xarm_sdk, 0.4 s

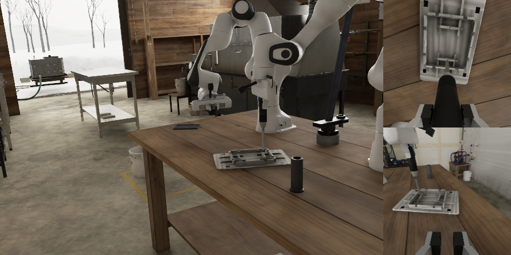R 409 -342 175, 33 94 -13, 94 -33 -1, 14. L 375 4 233, 6 -1 -100, -32 -95 -1, 32. Camera 1281 1202 523, -42 -87 -24, -89 45 -6
right.set_servo_cartesian([408.6, -341.8, 175.1, -176.6, -82.5, 67.2])
right.set_gripper_position(147)
left.set_servo_cartesian([374.5, 4.1, 233.2, -179.5, -3.6, -18.6])
left.set_gripper_position(335)

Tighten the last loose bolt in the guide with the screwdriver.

right.set_servo_cartesian([408.4, -341.9, 175.0, -176.4, -82.5, 66.9])
left.set_servo_cartesian([362.1, -24.2, 225.3, -179.8, -3.3, -19.7])
left.set_gripper_position(4)
